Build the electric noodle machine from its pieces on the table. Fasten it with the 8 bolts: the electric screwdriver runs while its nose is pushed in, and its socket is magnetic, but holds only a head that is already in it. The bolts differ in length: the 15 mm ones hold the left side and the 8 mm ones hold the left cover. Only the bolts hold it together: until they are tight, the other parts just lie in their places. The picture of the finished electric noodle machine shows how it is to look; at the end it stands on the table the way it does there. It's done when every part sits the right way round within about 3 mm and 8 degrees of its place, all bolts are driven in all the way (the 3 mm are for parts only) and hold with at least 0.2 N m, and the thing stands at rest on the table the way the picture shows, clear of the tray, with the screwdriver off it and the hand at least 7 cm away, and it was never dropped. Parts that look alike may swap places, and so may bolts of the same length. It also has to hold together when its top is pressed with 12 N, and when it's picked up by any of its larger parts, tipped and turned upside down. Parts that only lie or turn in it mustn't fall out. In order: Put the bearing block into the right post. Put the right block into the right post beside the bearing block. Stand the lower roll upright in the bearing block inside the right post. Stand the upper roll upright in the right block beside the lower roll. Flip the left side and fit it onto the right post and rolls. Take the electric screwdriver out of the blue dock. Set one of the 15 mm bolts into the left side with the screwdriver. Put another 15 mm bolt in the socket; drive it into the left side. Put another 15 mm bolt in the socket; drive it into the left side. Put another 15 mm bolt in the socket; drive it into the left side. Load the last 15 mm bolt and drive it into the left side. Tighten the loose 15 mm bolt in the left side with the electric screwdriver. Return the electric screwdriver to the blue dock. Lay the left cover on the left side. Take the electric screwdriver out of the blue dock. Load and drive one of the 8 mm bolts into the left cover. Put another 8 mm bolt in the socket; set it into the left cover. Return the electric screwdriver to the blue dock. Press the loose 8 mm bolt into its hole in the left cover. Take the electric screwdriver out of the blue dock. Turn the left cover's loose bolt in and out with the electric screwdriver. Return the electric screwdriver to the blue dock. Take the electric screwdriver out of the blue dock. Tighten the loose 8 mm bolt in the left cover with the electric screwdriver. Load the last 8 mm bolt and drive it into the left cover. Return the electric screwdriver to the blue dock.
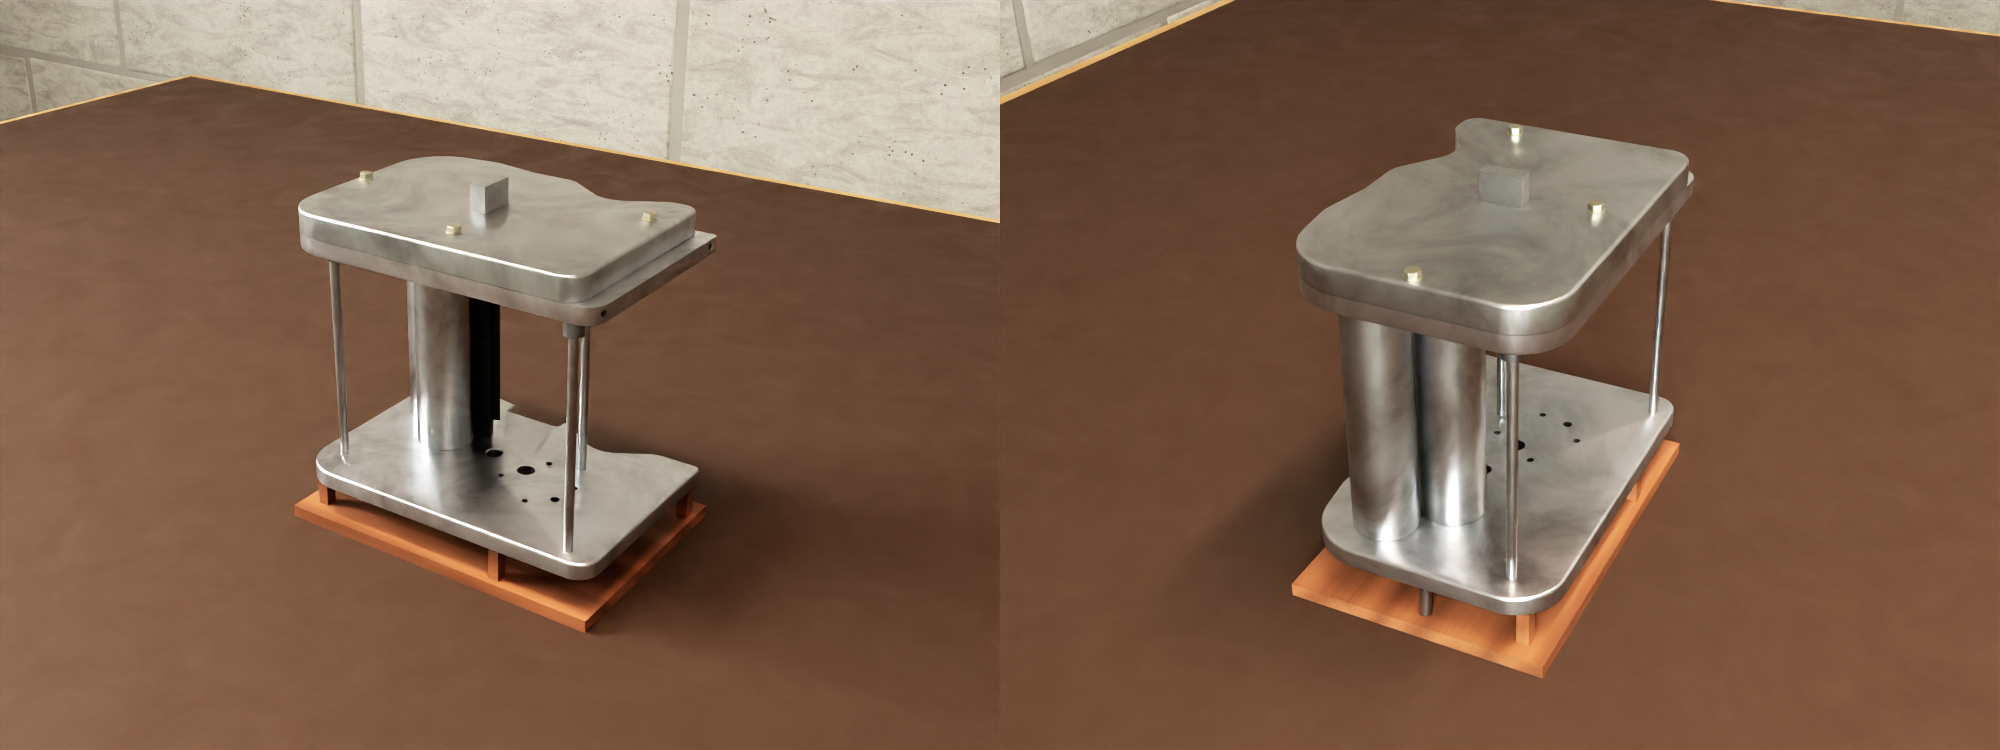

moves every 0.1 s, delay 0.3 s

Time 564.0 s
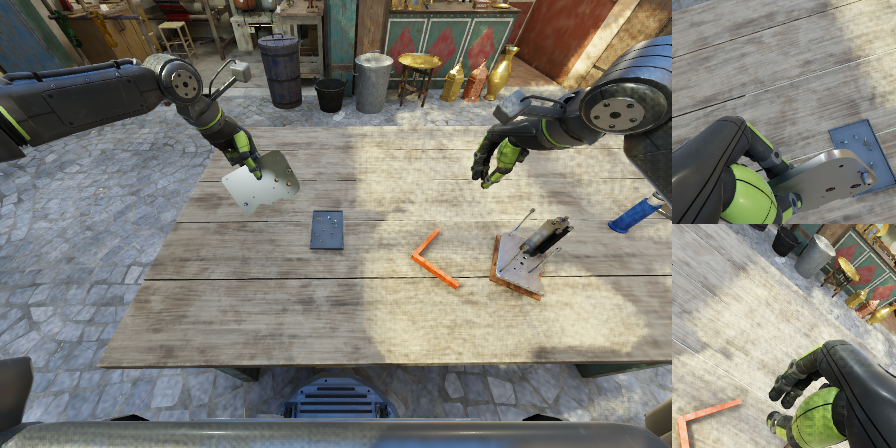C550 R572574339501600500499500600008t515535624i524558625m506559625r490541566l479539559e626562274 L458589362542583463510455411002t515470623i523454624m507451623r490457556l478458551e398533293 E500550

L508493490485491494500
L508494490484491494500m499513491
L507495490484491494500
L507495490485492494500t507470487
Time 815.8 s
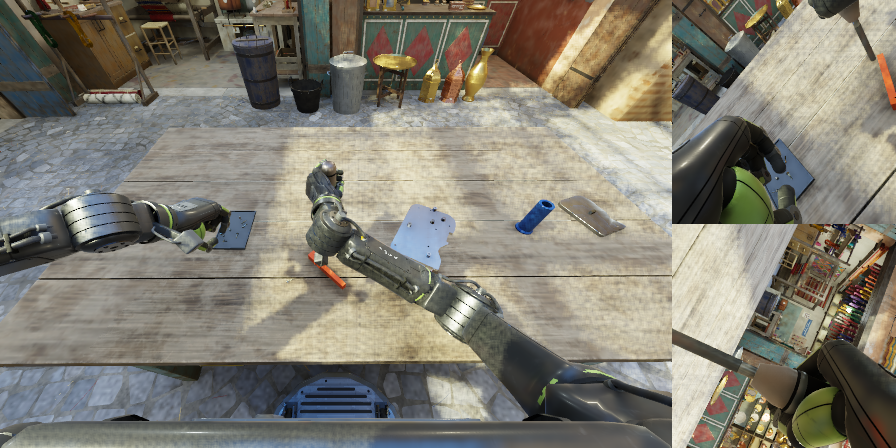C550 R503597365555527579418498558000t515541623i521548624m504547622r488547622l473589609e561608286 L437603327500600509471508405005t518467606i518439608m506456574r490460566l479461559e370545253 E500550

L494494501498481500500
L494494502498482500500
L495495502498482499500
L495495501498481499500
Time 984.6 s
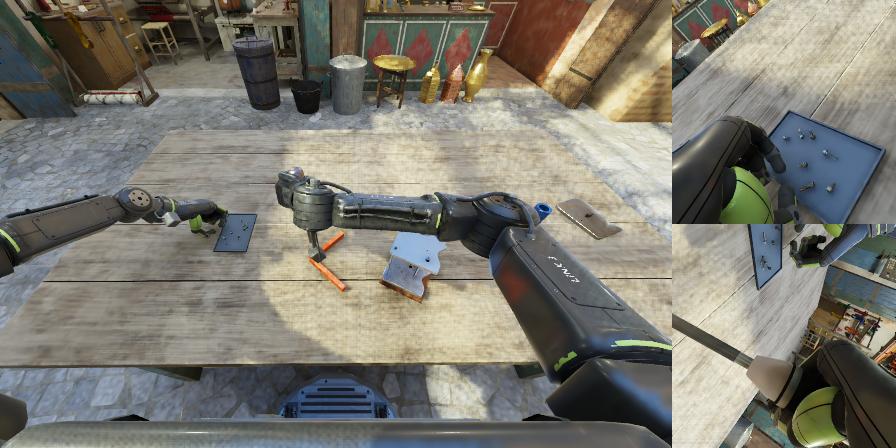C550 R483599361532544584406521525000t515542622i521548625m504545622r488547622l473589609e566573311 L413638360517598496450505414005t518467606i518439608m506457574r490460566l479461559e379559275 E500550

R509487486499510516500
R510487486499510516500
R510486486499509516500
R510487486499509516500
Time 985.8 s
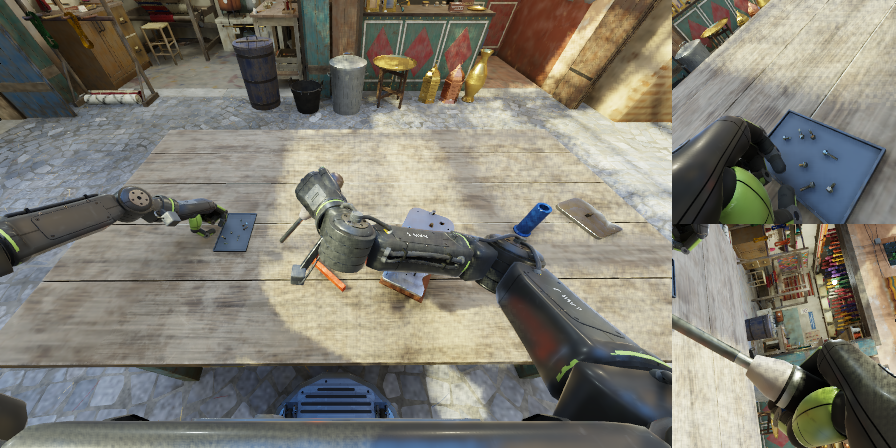C550 R494592345523568570431461561000t515542622i521548625m504545622r488547622l473589609e573591302 L413638361517598496449505414005t518467606i518439608m506457574r490460566l479461559e377560277 E500550

R511526484499509516500 L506507495l501500497
R509526483499509516500e506522475 L506508496501500500500m500500497r500500497
R509526484499510516500 L505507496t500499500m500500497r500499498l500499498
R511525486499510515500 L504506496t500499500i500501500r500499498
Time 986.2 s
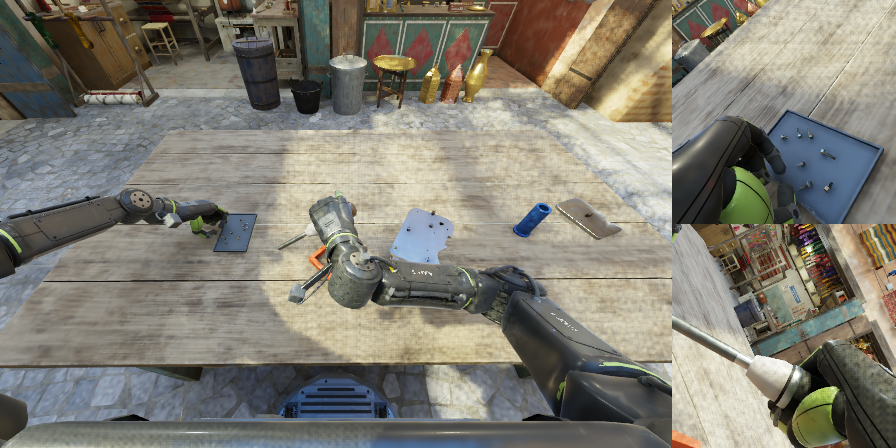C550 R499603339515573566451447569000t515542622i521548625m504545622r488547622l473589609e578602292 L414639359517598496450505414002t518466606i518440608m506457573r490460564l478461558e379559275 E500550

R510523488499508514500 L502506497t500499500
R508519490500507512500e506510481 L501506499t500499500i500501500
R506514493500505509500 L501505500t500500501i500499501m500500502r500500502l500500502
R504508495499503506500 L501504499
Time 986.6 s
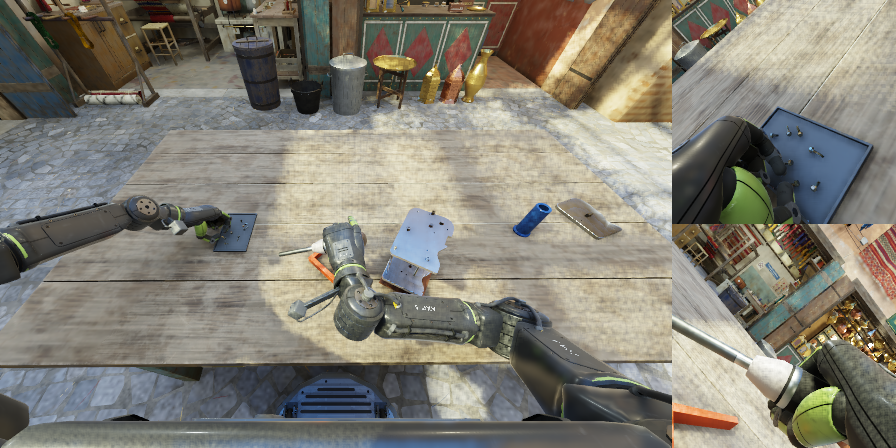C550 R502615333507577564475439575000t515542622i521548625m504545622r488547622l473589609e581611280 L415642358517598497450506414000t518465605i518442607m506457569r490459561l479460556e379561275 E500550

R502503496 L501502499m500500502
L501501499m500500502r500500502l500500502
L501502499m500500502
R500498499500500500500t508523490 Lt500501501m500500502r500500502
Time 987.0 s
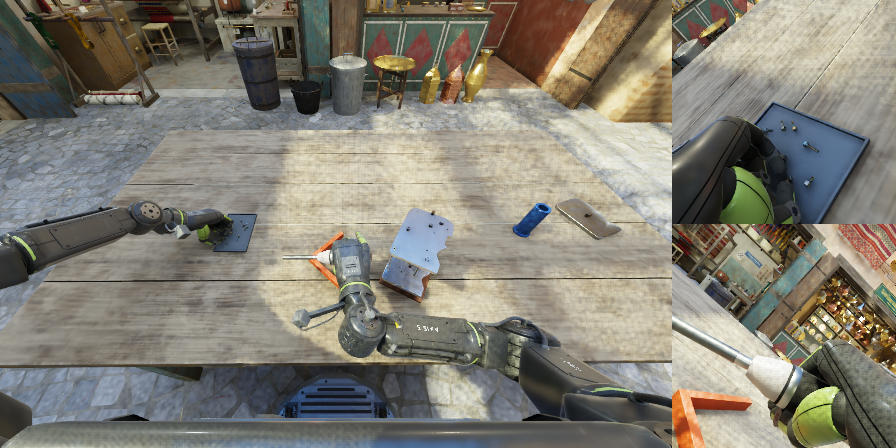C550 R504622330501577563489437577000t515542622i521548625m504545622r488547622l473589609e583615274 L416646358517598496450506414000t518464606i518441608m506457570r490459562l478460557e379563276 E500550

L501502499t499501501m500500502l501501501
Lr500501502
R501499499 Lt499501501r500501501
Lm500499501
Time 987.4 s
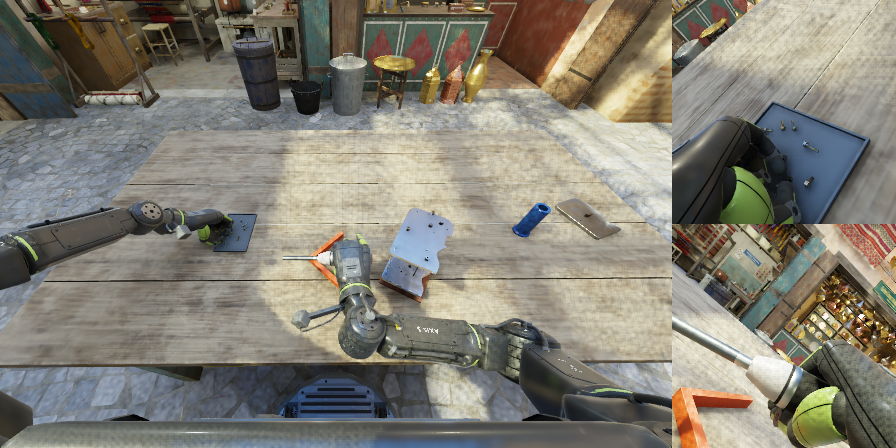C550 R504622330501577563490437577000t515542622i521548625m504545622r488547622l473589609e583615274 L416646358517598497450506414000t518464606i518441608m506457572r490459564l478460559e379563276 E500550

Lt499501501
hold
hold
hold
hold
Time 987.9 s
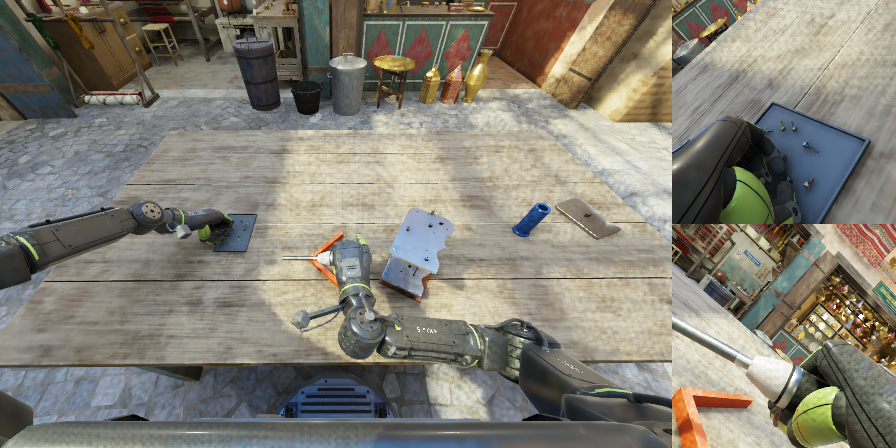C550 R504623330501577563490437577000t515542622i521548625m504545622r488547622l473589609e583615274 L416646358517598496450506414001t518464606i518441608m506456574r490460566l479461559e380563276 E500550

hold
Lt499496501i500505500
hold
Li501506499
Lt500497500i501505499
Lt499497500
Lt499496500
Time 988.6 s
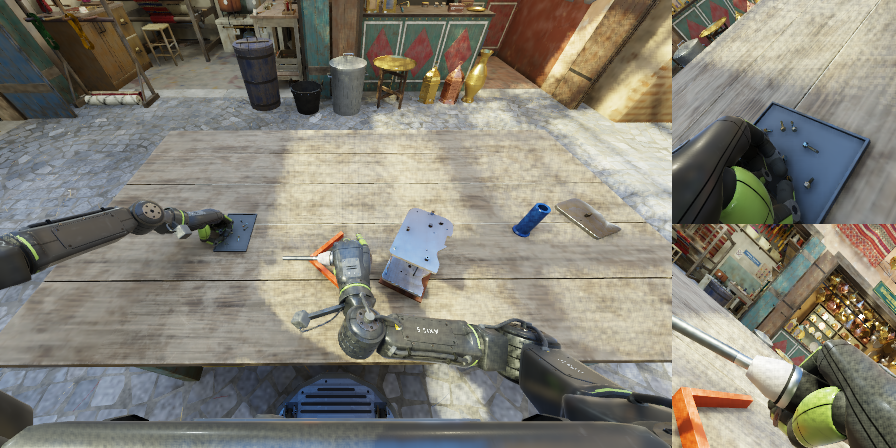C550 R504623330501577563490437577000t515542622i521548625m504545622r488547622l473589609e583615274 L416646358517598496450506414000t518462607i519445608m506456574r490460566l479461559e380563276 E500550

Lt499499499m500500499
Lt500499498i500502498m500500497r500500498l500500498
Lr500500497
Lm500500497l500500497
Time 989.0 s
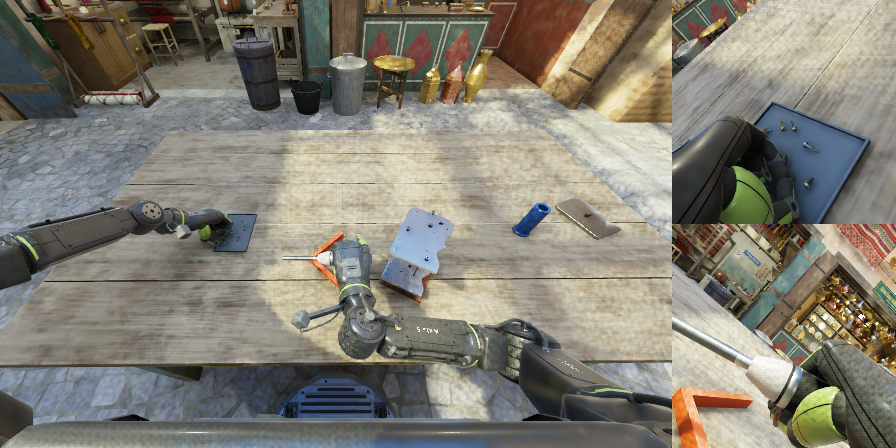C550 R504623330501577563490437577000t515542622i521548625m504545622r488547622l473589609e583615274 L416646358517598496450506414000t518460607i519448608m506456574r490460566l479461559e380563276 E500550

Lm500500497r500500497
Lm500500497r500499498l500499498
R501498499
Lr500499499
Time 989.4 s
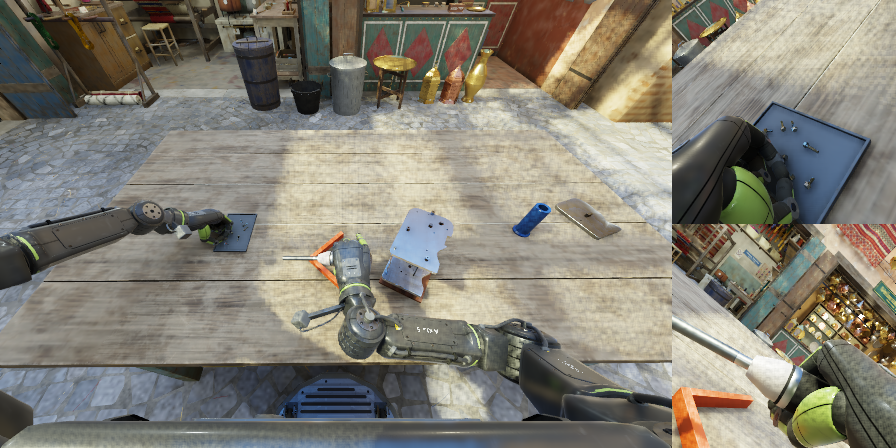C550 R504623330501577563490437577000t515542622i521548625m504545622r488547622l473589609e583615273 L416646358517598497450506414000t518461606i519448607m506456571r490460563l479461557e380563276 E500550

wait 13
Lt499499500
hold
hold
Li501503499
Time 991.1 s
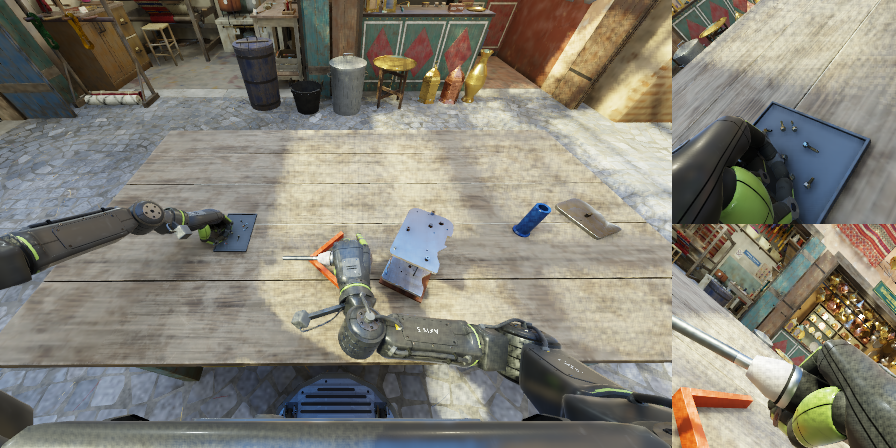C550 R504623330501577563490437577000t515542622i521548625m504545622r488547622l473589609e583615273 L416646358517598497450506414000t518461606i519448607m507456569r490459561l479460555e380563276 E500550

Lt500497499i501504498m500500498r499500498l500500498
Lm500500497r499500497
Lt500496498i500504497m500500497l500499498
Lm500500497r500499498l500499498
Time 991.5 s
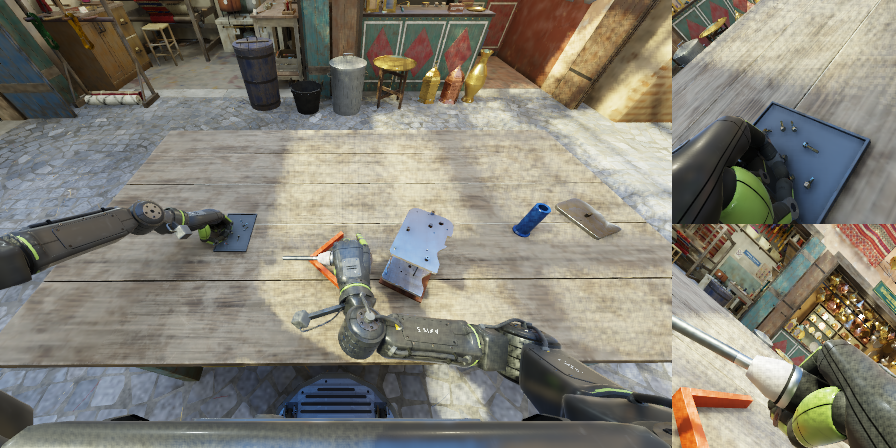C550 R504623330501577563490437577000t515542622i521548625m504545622r488547622l473589609e583615273 L416646358517598496450506414000t518461606i519448608m507456568r490459561l479460555e380563276 E500550

L500501498r500499498
L500499498t500496499m500499498l500499498
L499498498r500499498
L499496498m500499499
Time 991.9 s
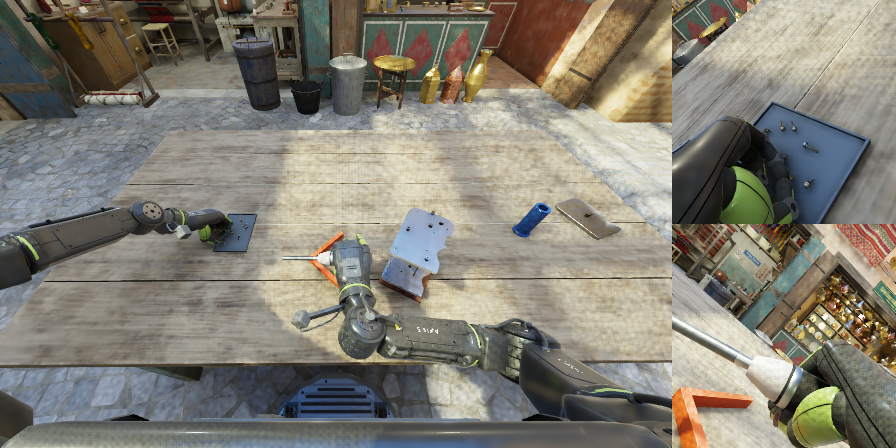C550 R504623330501577563490437577000t515542622i521548625m504545622r488547622l473589609e583615273 L416646358517598497450506414000t518461606i519448607m507456565r490458558l478459552e380563276 E500550

L500494498i501505497r500499499
L501492499
L502489498
L503487497499499500500
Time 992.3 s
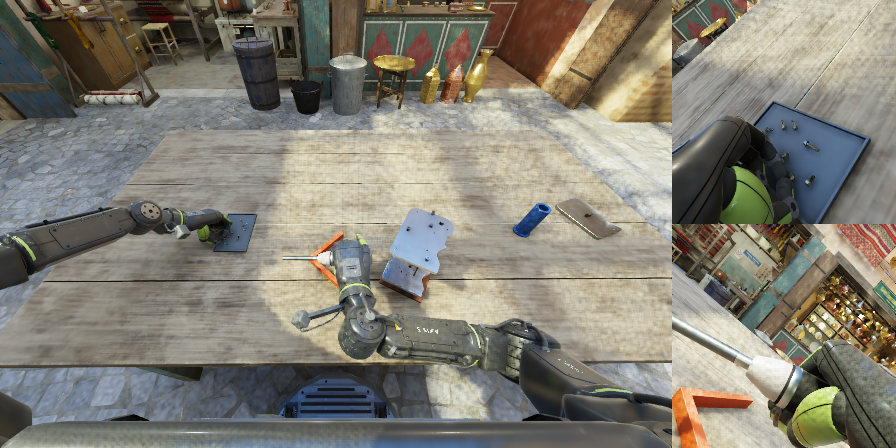C550 R504623330501577563490437577000t515542622i521548625m504545622r488547622l473589609e583615273 L415645358517598496450506414000t518461606i519448608m507455563r490457556l478458551e379563275 E500550

L506485495497498499500
L510483494494497498500e500486502
Re499501501 L514483492491496497500
L517485491489495495500e502488505
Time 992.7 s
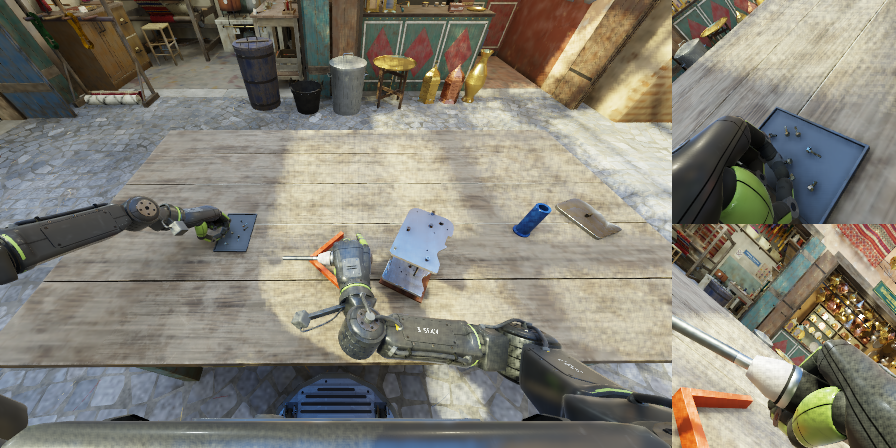C550 R504622330501577563490437577000t515542622i521548625m504545622r488547622l473589609e583615273 L416641357517598496451505413000t518461606i519448608m507455563r490457556l478458551e378561274 E500550

Re499504502 L520490487487494494500
L523487489486493494500e504489508
L524490486485493494500
L525485488486493493500
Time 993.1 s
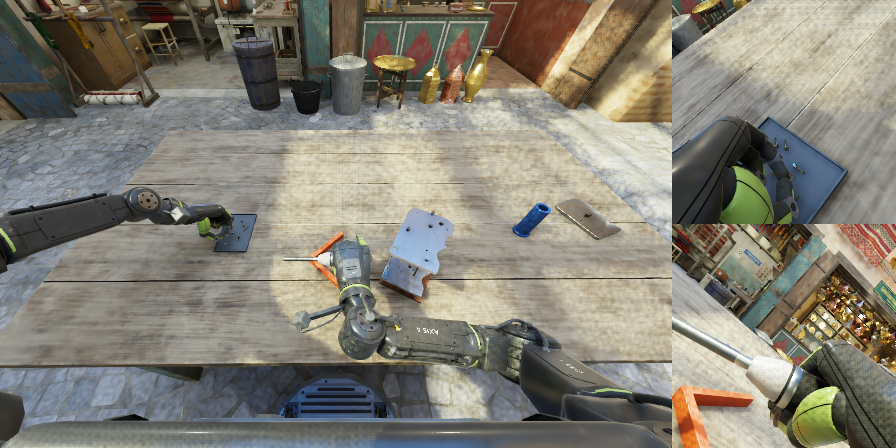C550 R504623330501577563490437577000t515542622i521548625m504545622r488547622l473589609e583615273 L422635353524596484456496410000t518461606i519448608m507455563r490457556l478458551e378556275 E500550

L525489485485493494500
L524490485485493494500
L524490485485493493500
L524490486485493493500e505495507
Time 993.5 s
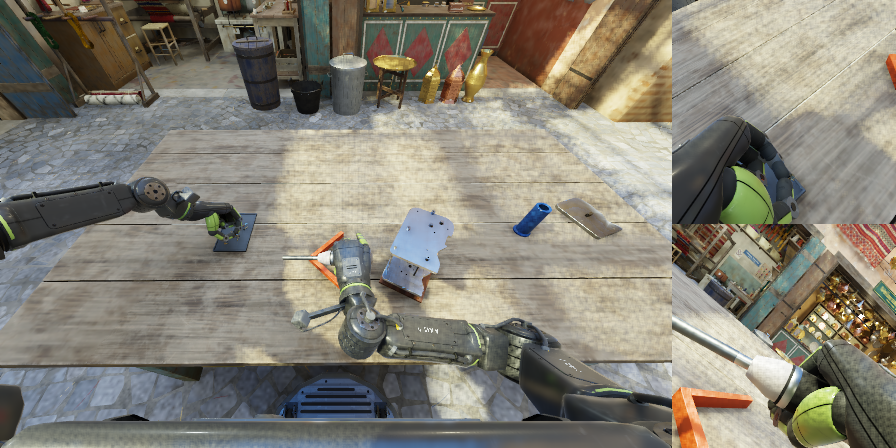C550 R504622330501577563490437577000t515542622i521548625m504545622r488547622l473589609e583615273 L433630347536587467465480409000t518461606i519448608m507455563r490457556l478458551e380551278 E500550

Re499499501 L525490486485493494500
L525491485486493494500
L524492484486494494500e504498505
L523490486486494493500
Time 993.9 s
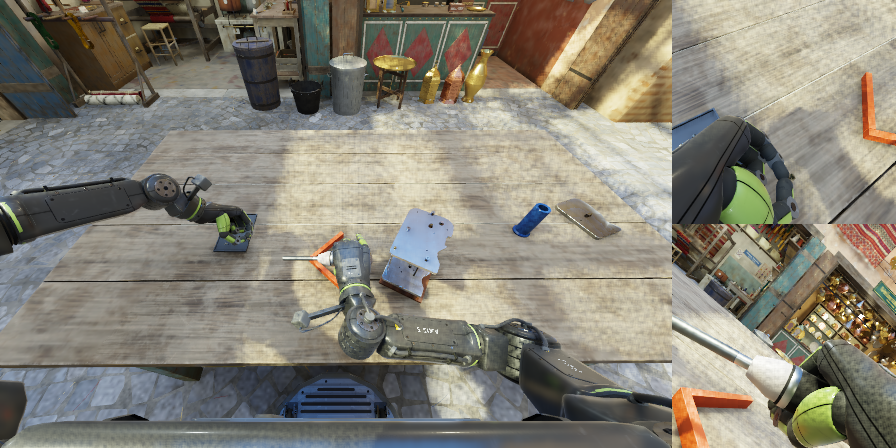C550 R504622330501577563490437577000t515542622i521548625m504545622r488547622l473589609e583615273 L443626341548574453472463412000t518461606i519448608m507455563r490457556l478458551e381550280 E500550

L522494487487494494500
L521498486489494495500
L519500486491496496500
L517503486494497498500e501507501
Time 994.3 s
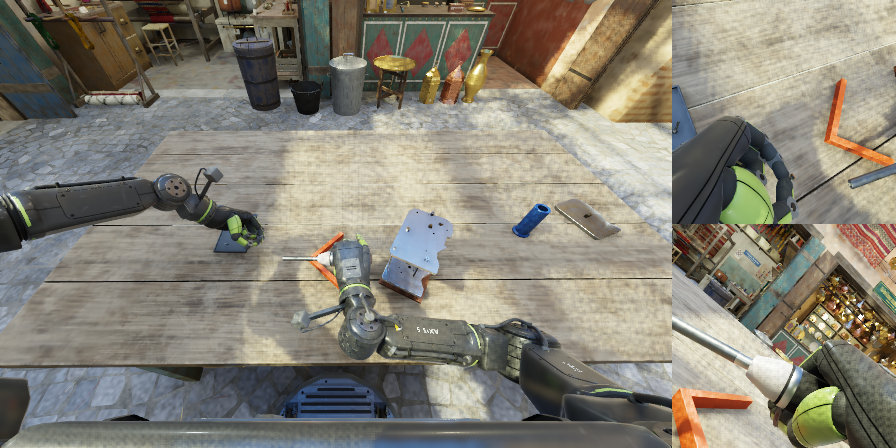C550 R504623330501577563490437577000t515542622i521548625m504545622r488547622l473589609e583615273 L453623335559559445476447418000t518461606i519448608m507455563r490457556l478458551e383549283 E500550

L515505488497498499500
L512505490
L510504492
L508503494
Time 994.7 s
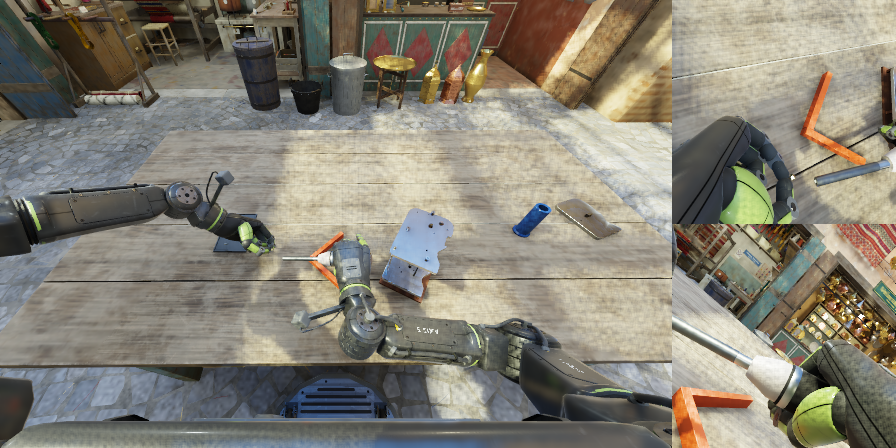C550 R504623330501577563490437577000t515542622i521548625m504545622r488547622l473589609e583615273 L461623329565549442478439424000t518461606i519448608m507455563r490457556l478458551e384551284 E500550

L505501496
L503500497
hold
hold
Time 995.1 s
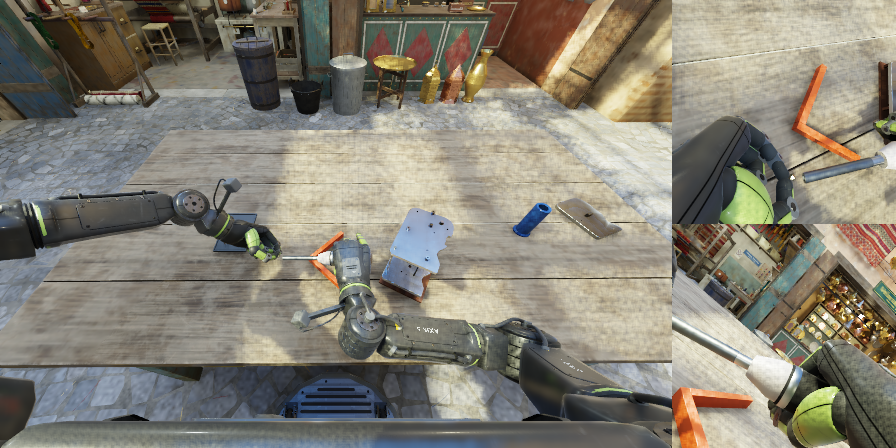C550 R504622330501577563490437577000t515542622i521548625m504545622r488547622l473589609e583615274 L465625326566549442478439424000t518461606i519448608m507455563r490457556l478458551e384552284 E500550

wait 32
Lt500497499
hold
hold
hold
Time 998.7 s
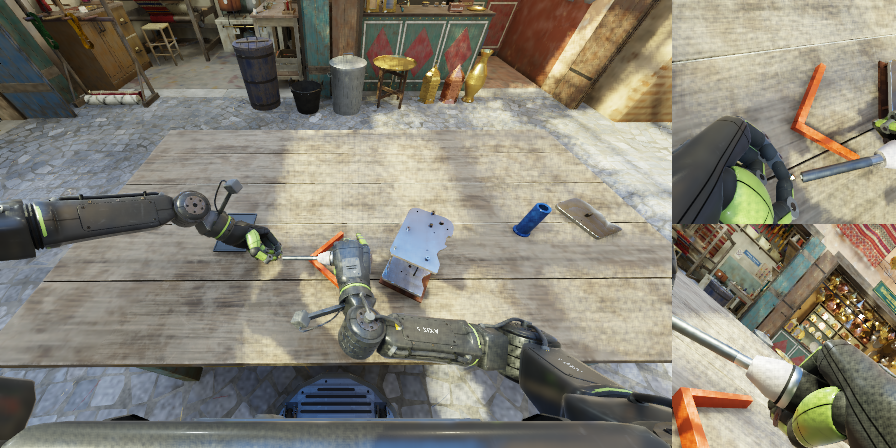C550 R504622330501577563490437577000t515542622i521548625m504545622r488547622l473589609e583615274 L465625326566549442478439424000t518461606i519448608m507455563r490457556l478458551e384552284 E500550

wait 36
L502498498
L504498496500500499500
L505498496
L505498498
L504497499
L504498499
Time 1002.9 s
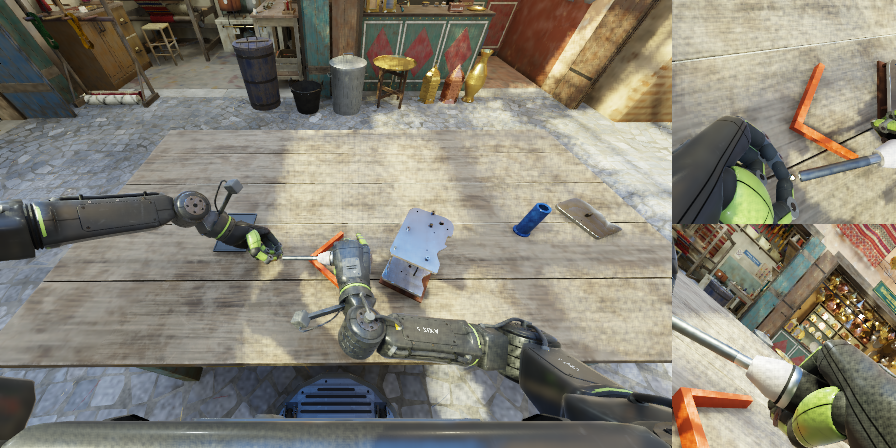C550 R504622330501577563490437577000t515542622i521548625m504545622r488547622l473589609e583615274 L466625326566548442478439424000t518461606i519448608m507455563r490457556l478458551e384552284 E500550

hold
Li501505496
L501499498
Li501505497
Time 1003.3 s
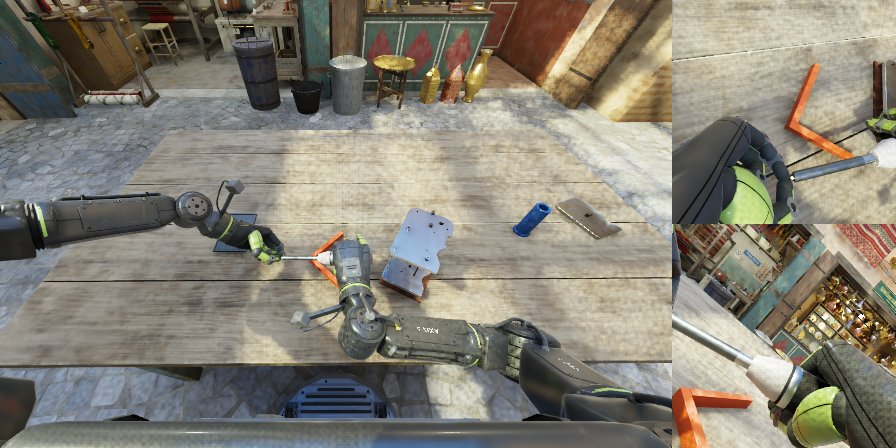C550 R504622330501577563490437577000t515542622i521548625m504545622r488547622l473589609e583615274 L467624325566548442477439424000t518461607i519448607m507455563r490457556l478458551e384552284 E500550

L502500498t501496498
Lt501495497i501503499
hold
hold
